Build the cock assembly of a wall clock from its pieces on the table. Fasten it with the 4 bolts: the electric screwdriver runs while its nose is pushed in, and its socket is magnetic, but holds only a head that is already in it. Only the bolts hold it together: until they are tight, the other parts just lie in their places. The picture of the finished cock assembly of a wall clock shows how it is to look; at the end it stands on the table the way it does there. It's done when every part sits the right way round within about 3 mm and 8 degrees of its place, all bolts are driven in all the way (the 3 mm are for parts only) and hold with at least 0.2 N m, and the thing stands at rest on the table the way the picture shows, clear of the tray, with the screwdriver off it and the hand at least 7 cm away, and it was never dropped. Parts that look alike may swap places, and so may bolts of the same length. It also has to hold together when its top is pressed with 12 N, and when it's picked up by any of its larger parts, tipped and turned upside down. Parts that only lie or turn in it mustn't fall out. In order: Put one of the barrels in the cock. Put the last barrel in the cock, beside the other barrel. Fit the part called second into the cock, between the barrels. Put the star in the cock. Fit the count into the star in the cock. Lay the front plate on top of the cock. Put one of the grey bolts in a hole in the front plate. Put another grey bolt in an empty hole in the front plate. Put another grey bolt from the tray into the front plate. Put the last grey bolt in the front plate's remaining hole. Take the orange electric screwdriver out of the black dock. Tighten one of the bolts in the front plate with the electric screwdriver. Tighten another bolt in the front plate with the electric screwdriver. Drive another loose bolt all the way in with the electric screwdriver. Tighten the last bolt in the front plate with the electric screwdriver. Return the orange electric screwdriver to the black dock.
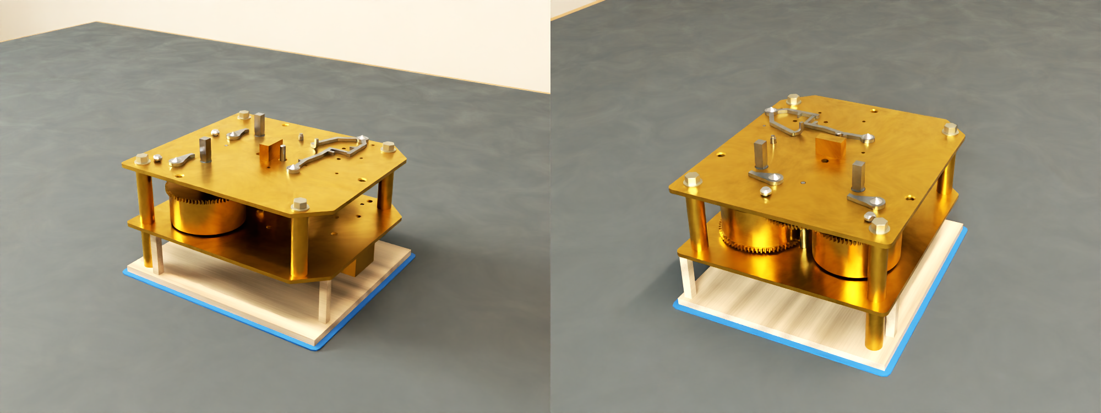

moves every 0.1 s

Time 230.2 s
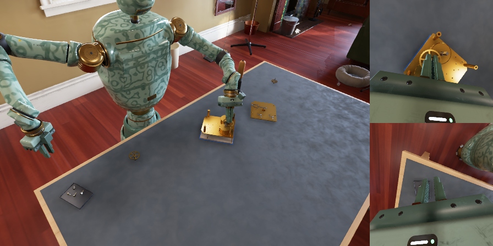C542 R363681401501600501522499598014e331588454 L557696467500588452402490482003e557656562

L500501500
L501501500
L501500500499500499500
L500500501499500498500
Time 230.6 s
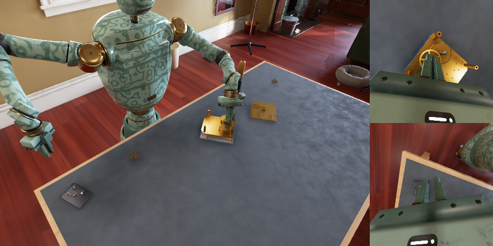C542 R363681401501600501522499598014e331588454 L557696467500588452402490482003e557656562

L498500501498500496500
L498500501498500495500
L498500500499500496500
hold
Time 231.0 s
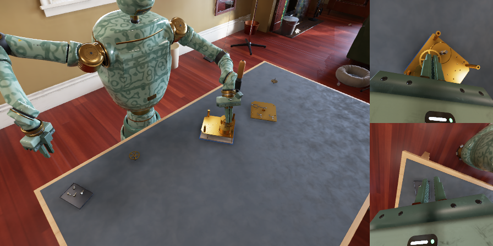C542 R363681401501600501522499598014e331588454 L556696467505586450402496482003e556657564

hold
hold
hold
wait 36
L499500500499501499500
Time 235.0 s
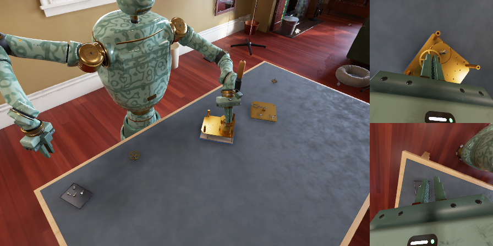C542 R363681401501600501522499598014e331588454 L556696467506586450402496482003e556657563

L499500501499502497500
L499500501499501497500
L499500500499501497500
L499500500498501497500
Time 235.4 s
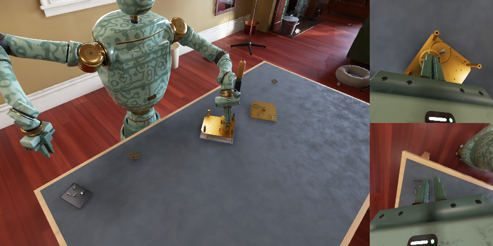C542 R363681401501600501522499598014e331588454 L556696467509585448401500485003e556658564

L498500500498501497500
L498500501499501497500
L499500501499502498514
L499500500499501499511
